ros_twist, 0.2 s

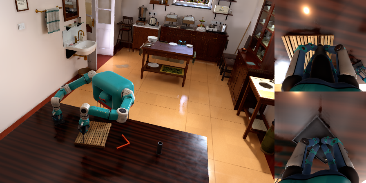R 539 -187 778, 0 1 -100, -17 -98 -1, 12, tips 0 -12 123, 12 0 123, 0 13 123, -12 0 123. L 536 250 918, 9 -2 -100, 99 -11 9, 22, tips 0 19 122, 19 0 122, 0 -17 122, -16 0 122. Base. Camera 1261 1415 2069, -66 -57 -49, -69 72 8

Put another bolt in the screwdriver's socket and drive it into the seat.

right_twist: {linear: {x: 0.002, y: 0.000, z: -0.005}, angular: {x: 0.05, y: 0.01, z: 0.00}}
right_gripper: {position: 0.012}
right_thumb: {thumb_x: 0.000, thumb_y: 0.000, thumb_z: 0.000}
right_index: {index_x: 0.000, index_y: 0.000, index_z: 0.000}
right_middle: {middle_x: 0.000, middle_y: 0.000, middle_z: 0.000}
right_ring: {ring_x: 0.000, ring_y: 0.000, ring_z: 0.000}
left_twist: {linear: {x: 0.000, y: 0.000, z: 0.000}, angular: {x: 0.00, y: 0.00, z: 0.00}}
left_gripper: {position: 0.007}
left_thumb: {thumb_x: 0.000, thumb_y: 0.000, thumb_z: 0.000}
left_index: {index_x: 0.000, index_y: 0.000, index_z: 0.000}
left_middle: {middle_x: 0.000, middle_y: 0.000, middle_z: 0.000}
left_ring: {ring_x: 0.000, ring_y: 0.000, ring_z: 0.000}
cmd_vel: {linear: {x: 0.000, y: 0.000}, angular: {z: 0.00}}
